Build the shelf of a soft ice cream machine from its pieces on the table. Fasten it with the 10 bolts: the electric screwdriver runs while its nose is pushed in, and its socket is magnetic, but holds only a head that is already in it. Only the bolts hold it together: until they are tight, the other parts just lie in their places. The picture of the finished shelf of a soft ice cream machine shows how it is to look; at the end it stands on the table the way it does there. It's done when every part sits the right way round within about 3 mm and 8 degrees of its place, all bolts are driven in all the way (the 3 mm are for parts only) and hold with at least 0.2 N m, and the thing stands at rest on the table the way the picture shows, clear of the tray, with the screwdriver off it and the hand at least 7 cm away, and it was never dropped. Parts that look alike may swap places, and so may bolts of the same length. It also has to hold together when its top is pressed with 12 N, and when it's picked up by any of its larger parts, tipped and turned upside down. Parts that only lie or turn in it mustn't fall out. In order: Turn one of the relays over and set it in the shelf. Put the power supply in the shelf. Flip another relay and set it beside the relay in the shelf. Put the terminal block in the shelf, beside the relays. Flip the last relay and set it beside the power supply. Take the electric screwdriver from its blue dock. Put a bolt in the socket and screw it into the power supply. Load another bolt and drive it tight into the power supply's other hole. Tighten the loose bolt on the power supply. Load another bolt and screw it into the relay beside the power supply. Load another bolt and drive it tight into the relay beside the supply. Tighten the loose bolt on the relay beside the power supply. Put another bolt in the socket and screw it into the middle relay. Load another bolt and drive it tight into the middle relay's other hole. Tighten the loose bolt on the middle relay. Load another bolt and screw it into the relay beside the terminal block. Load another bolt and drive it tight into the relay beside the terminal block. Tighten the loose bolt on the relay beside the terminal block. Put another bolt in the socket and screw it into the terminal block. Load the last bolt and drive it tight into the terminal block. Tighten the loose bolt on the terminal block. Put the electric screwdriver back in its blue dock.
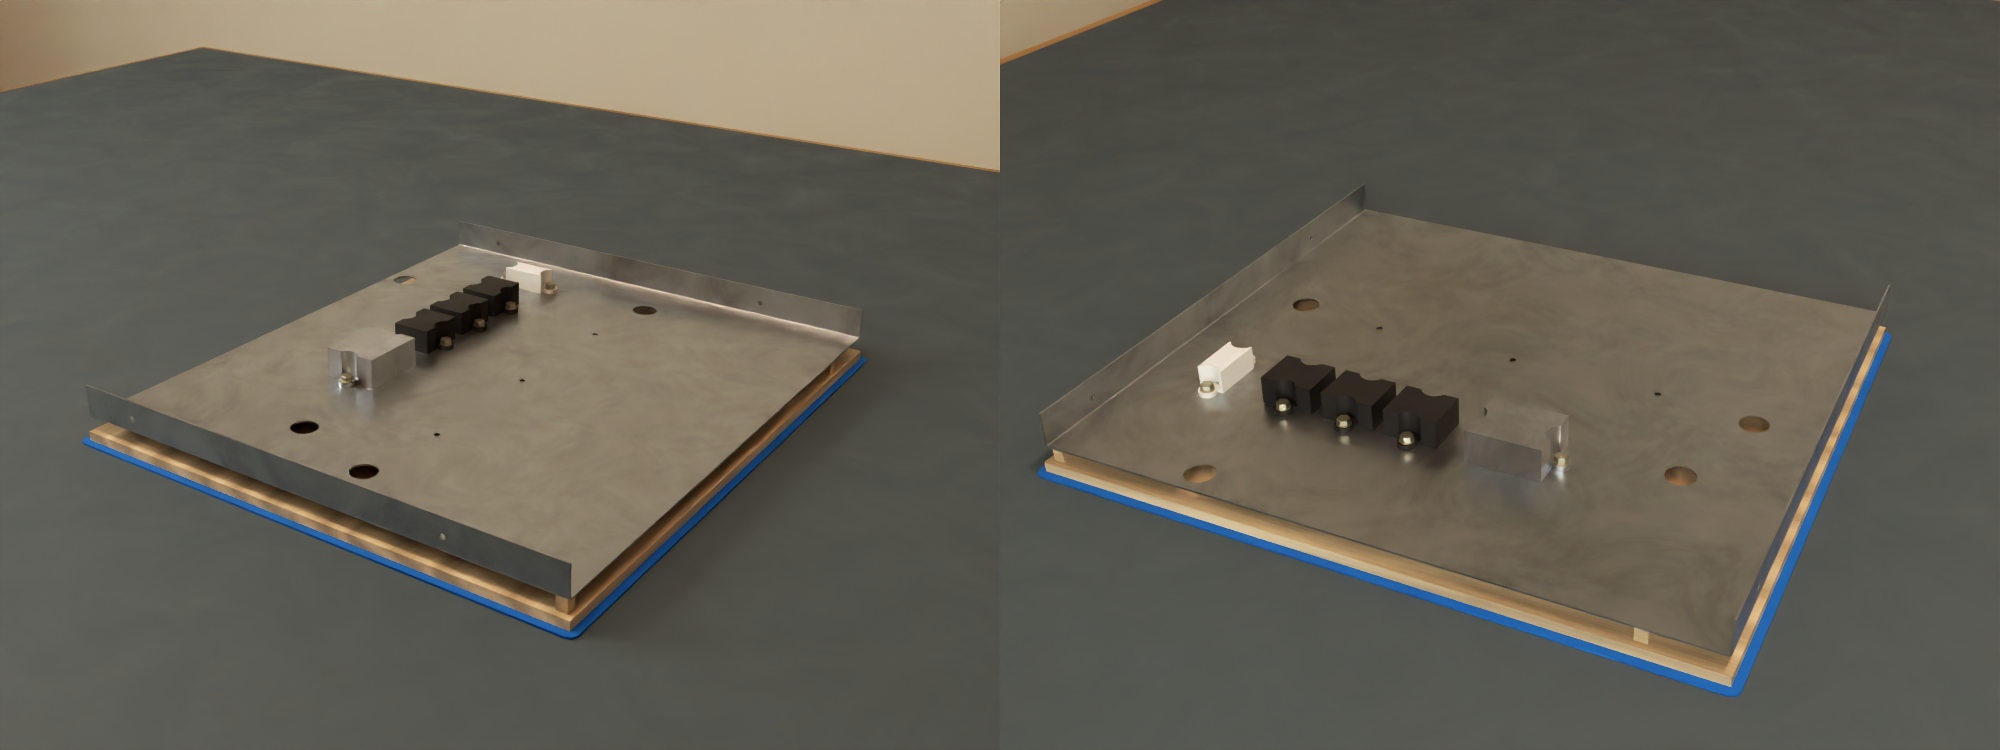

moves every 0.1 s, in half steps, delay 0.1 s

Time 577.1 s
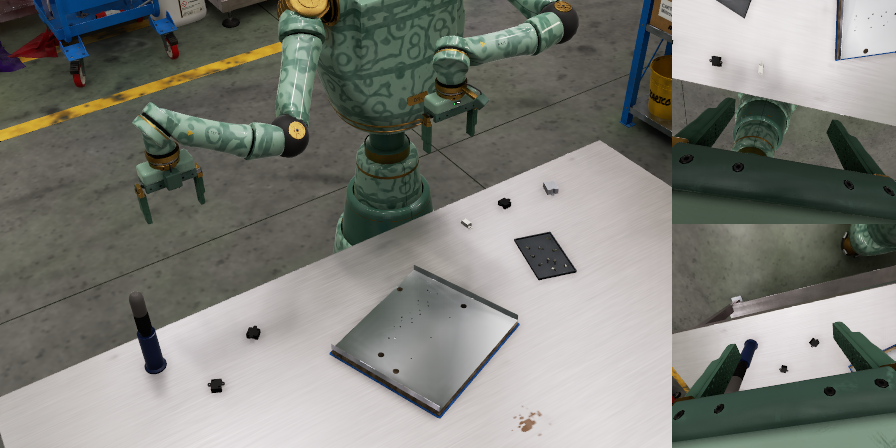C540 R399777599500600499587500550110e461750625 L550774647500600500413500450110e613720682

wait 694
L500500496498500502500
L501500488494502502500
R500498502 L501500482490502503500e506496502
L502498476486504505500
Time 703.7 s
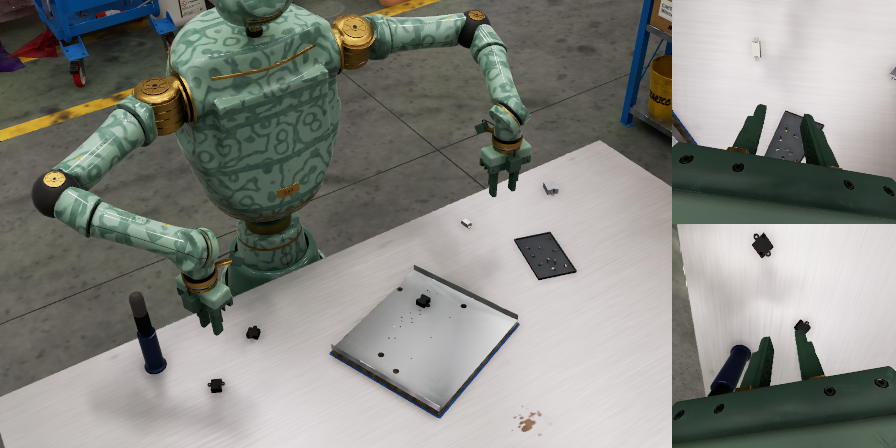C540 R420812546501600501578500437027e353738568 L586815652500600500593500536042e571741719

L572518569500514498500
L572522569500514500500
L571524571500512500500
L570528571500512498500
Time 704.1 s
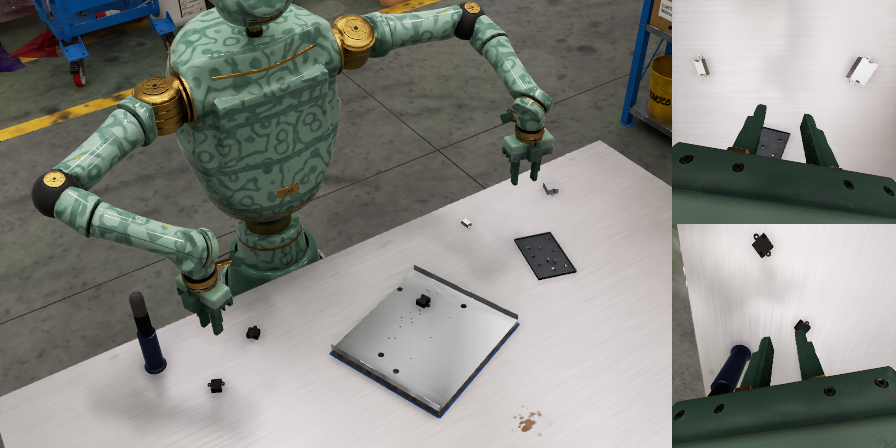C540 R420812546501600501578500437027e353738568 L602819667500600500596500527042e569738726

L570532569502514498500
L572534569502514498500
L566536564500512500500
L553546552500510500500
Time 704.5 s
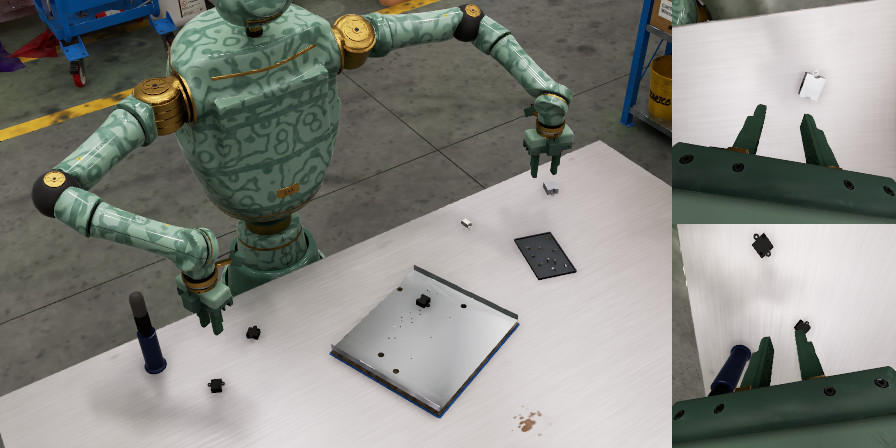C540 R420812546501600500578500437027e353738568 L618827683500600500599500517042e569739726

L536552534500506498500
L515546515
L502532504
L498516500
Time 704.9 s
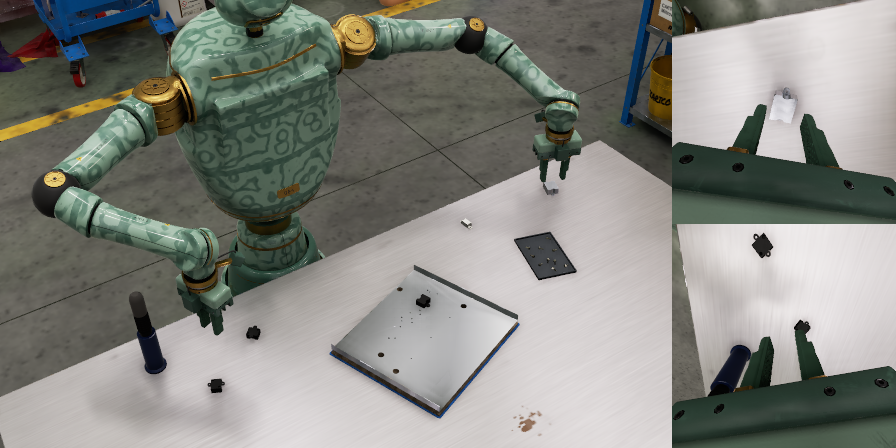C540 R420812546501600500578500437027e353738568 L624837689500600500599500513042e570745721

hold
hold
L500498498500502500500
hold
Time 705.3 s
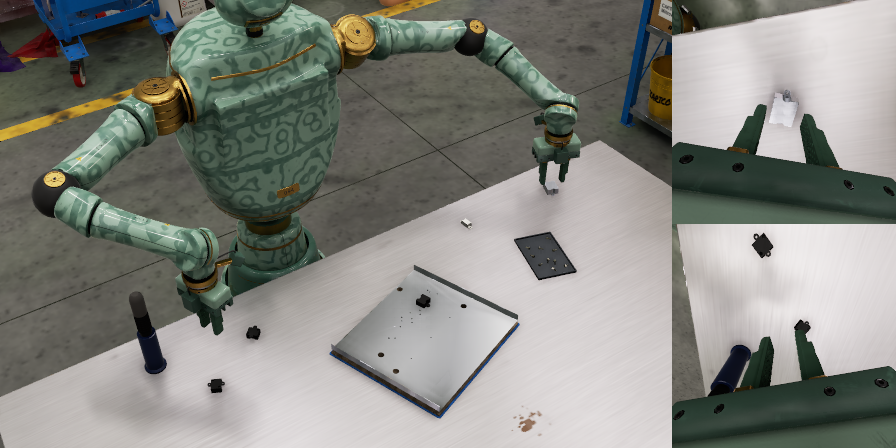C540 R420812546501600500578500437027e353738568 L624838689500600500599500513042e570746720

hold
L498500500
hold
hold
hold
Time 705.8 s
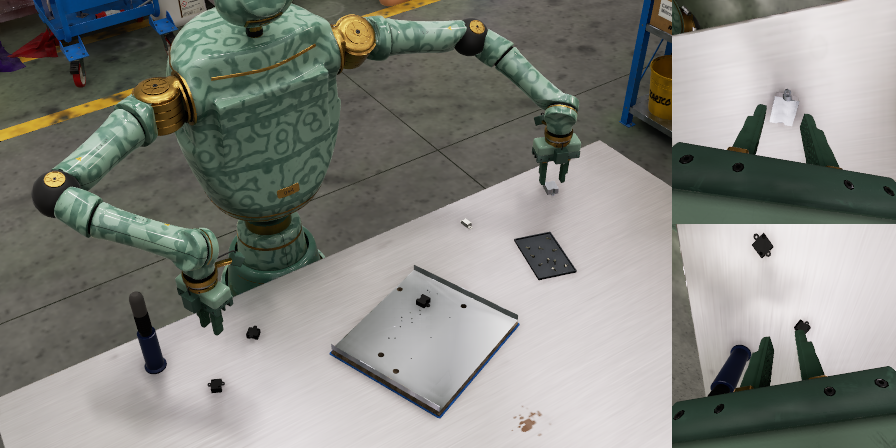C540 R420812546501600500578500437027e353738567 L624838689500600500599500512042e570746720

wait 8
L500500502
L500506500
L500514500
L500520500
L500520500500498498500
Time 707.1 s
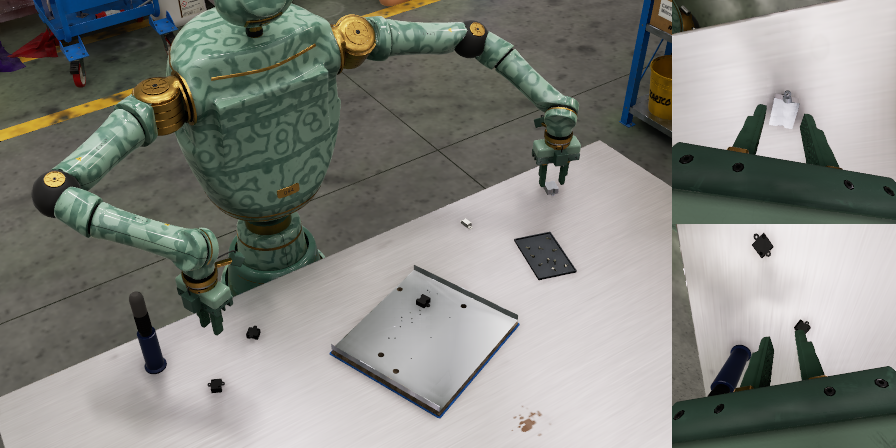C540 R420812546501600500578500437027e353738568 L624840689500600500599500512042e570747719

L500518500
L500514500
L500508500
hold
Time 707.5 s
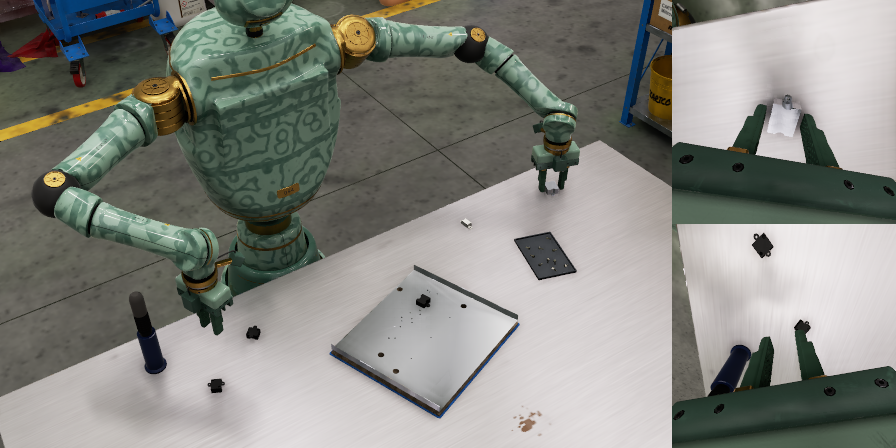C540 R420812546501600500578500437027e353738568 L624844689501600500599499513042e570750718

hold
L500498502500500500495
hold
hold
L500500500500500500495
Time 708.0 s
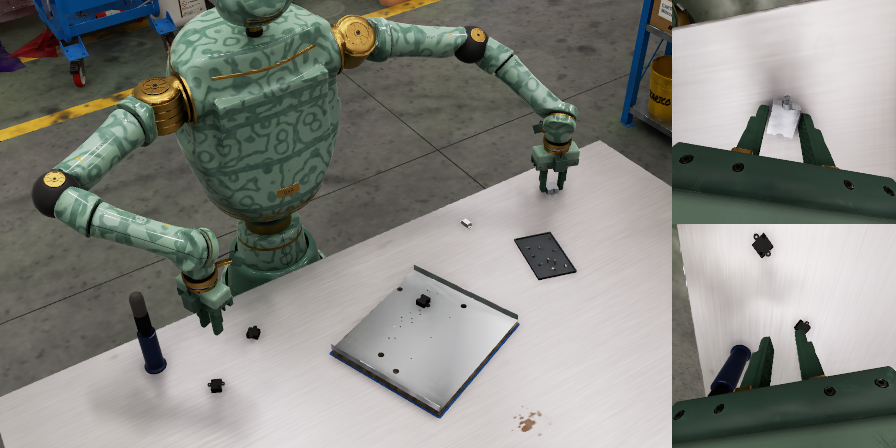C540 R420812546501600500578500437027e353738568 L624844689501600500599499513037e570750717

hold
L500498500498500500495
hold
L498500500500500500495
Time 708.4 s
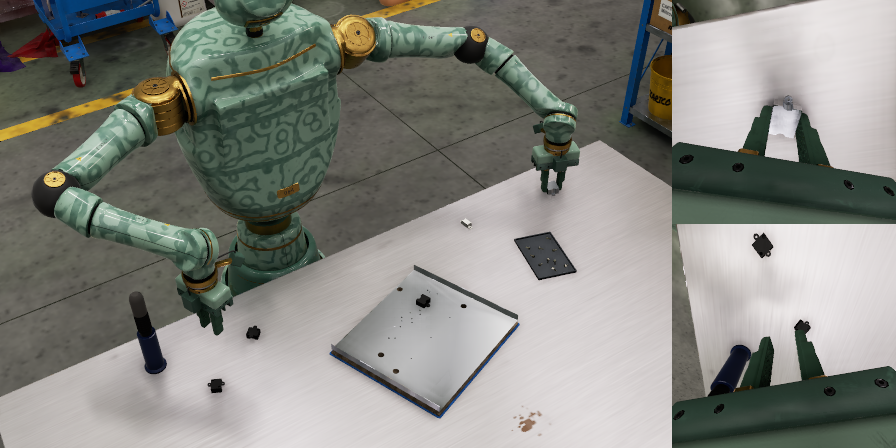C540 R420812546501600500578500437027e353738568 L625844689501600500599499513029e570750717

L498500500
hold
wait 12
L500492502
L500480500
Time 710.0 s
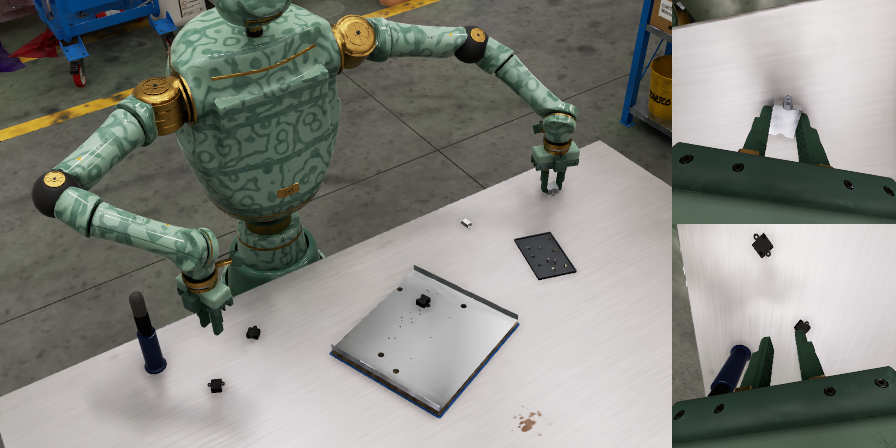C540 R420812546501600500578500437027e353738568 L624844689501600500599499513029e570750717

L494462494500496500500
L481446481500490500500
L464446466500480500500
L447462446500470502500
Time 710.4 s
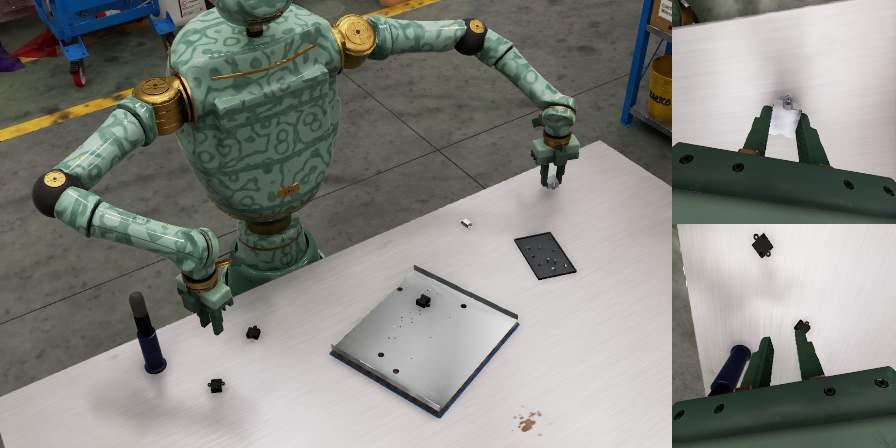C540 R420812546501600500578500437027e353738567 L623837687501600500599499517029e570745722

L436476432500462502500
L435478424500460502500
L437478426500460500500
L435478426500460500500e507498482
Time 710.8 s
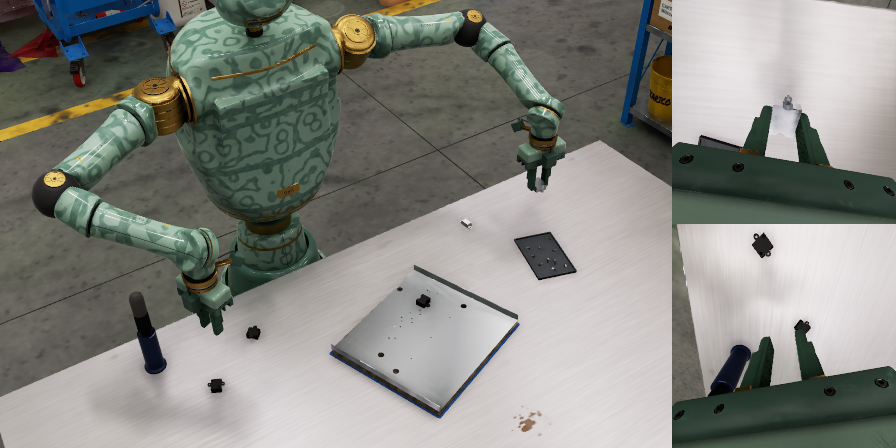C540 R420812546501600501578500437027e353738567 L610830673501600500591499542029e570742724

L433482425500460502500
L435482426498460502500
L437482428500460500500
L436480430500460500500
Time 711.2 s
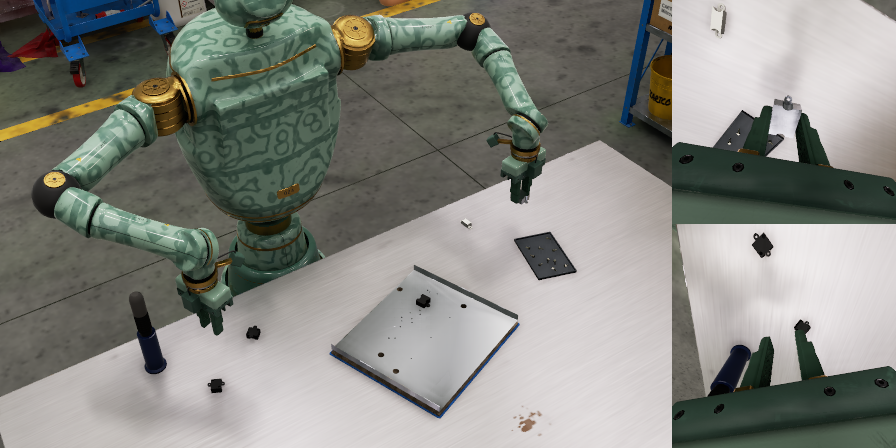C540 R420812546501600501578500437027e353738567 L595826657501600500574499568029e571742719

L436480430500460500500
L435484426500458502500
L433488423500458502500
L433492423498460500500
